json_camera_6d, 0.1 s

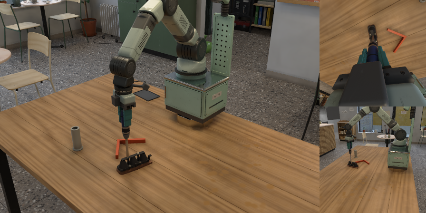R -135 56 1354, -1 90 44, -54 -37 75, 31. Camera 883, -1 -89 -45
{"arm": {"position": [-0.135, 0.056, 1.354], "rotation": [-0.839, 0.234, -0.490, -0.543, -0.370, 0.754], "gripper": 0.031}}

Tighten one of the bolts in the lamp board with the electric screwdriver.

{"arm": {"position": [-0.135, 0.060, 1.356], "rotation": [-0.839, 0.232, -0.492, -0.543, -0.370, 0.754], "gripper": 0.000}}
